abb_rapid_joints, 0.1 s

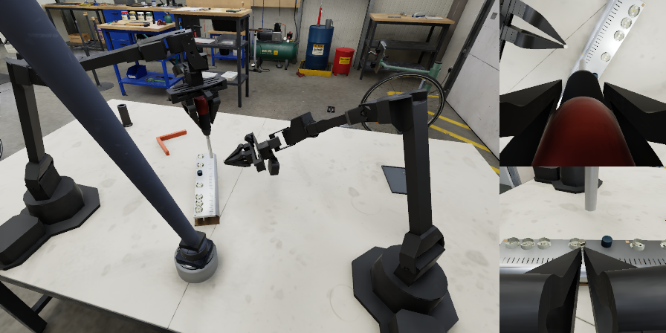R joints 46 26 101 84 58 56, 280 10 112, -35 85 -39, 91 41 6, 2. L joints 63 16 63 1 96 110, 263 66 251, 2 -8 -100, -74 67 -7, 35. Camera -310 -211 571, 77 20 -60, 26 -97 1
T_ROB_R: MoveAbsJ [46.4,25.7,101.3,84.0,57.8,55.6], vmax, fine, tool0;
T_ROB_R: g_MoveTo 1.7;
T_ROB_L: MoveAbsJ [62.8,16.2,63.3,1.3,95.9,110.4], vmax, fine, tool0;
T_ROB_L: g_MoveTo 34.6;

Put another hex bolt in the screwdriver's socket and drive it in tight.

T_ROB_R: MoveAbsJ [48.7,27.9,99.0,86.3,56.8,58.6], vmax, fine, tool0;
T_ROB_R: g_MoveTo 0.0;
T_ROB_L: g_MoveTo 23.5;
